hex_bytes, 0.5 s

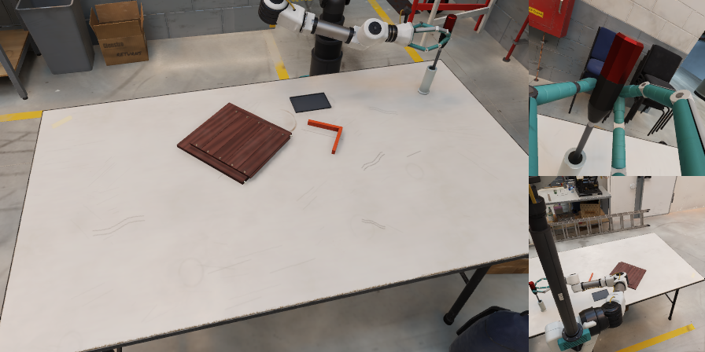R 674 768 1345, 99 10 8, 7 10 -99, 19, tips 0 -35 198, 9 3 196, 0 4 198. Base. Camera 1783, 1 76 66, 100 -1 0

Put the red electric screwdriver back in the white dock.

62F82282C800800800E52800800800800800800800800800800800800
